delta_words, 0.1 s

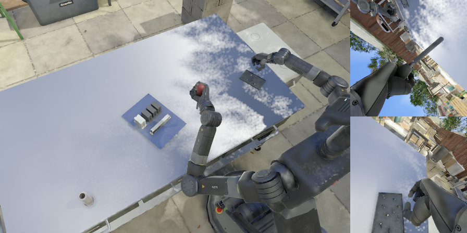R 558 1166 1043, -8 100 -1, -42 -2 91, 5, tips 17 32 106, 18 62 108, 7 43 74, -10 40 66, -21 39 60. L 110 954 714, -77 10 63, -64 -13 -76, 0, tips 35 -62 104, 20 -35 71, 5 -34 71, -9 -30 68, -21 -28 66. Base. Camera 1244, 4 87 50, 100 -4 0

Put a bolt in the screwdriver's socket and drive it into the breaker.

R left 12 down 31 away 10 tipaway 1 ccw 5 tipleft 1 open 1t500501500i500500500m500500500r500500500l500500500 L right 0 tipaway 0t499496498i501492485m499489484r499490481l499488480 B500500500
